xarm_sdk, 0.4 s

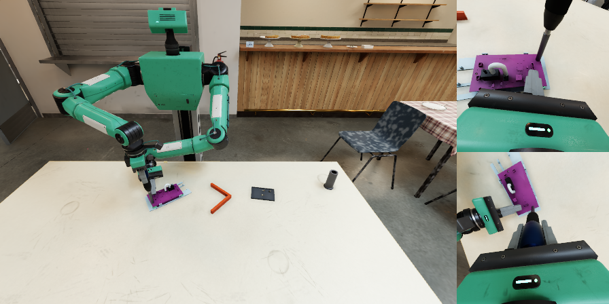R 649 -35 938, -2 3 -100, 93 38 -1, 37. L 591 -42 790, 80 30 -52, 35 -94 0, 0. Base. Camera 1297 309 1510, -83 0 -56, -1 100 1
right.set_servo_cartesian([649.3, -34.9, 937.6, -179.4, -2.2, 112.0])
right.set_gripper_position(288)
left.set_servo_cartesian([590.7, -42.0, 790.3, 180.0, -58.7, 20.4])
left.set_gripper_position(0)
base.move(0.0, 0.0, 0.0)

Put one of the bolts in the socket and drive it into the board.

right.set_servo_cartesian([649.6, -35.2, 932.1, -179.8, -2.1, 112.0])
right.set_gripper_position(2)
left.set_servo_cartesian([590.5, -41.7, 785.6, 180.2, -57.9, 20.2])
left.set_gripper_position(2)
base.move(0.0, -0.1, 0.0)
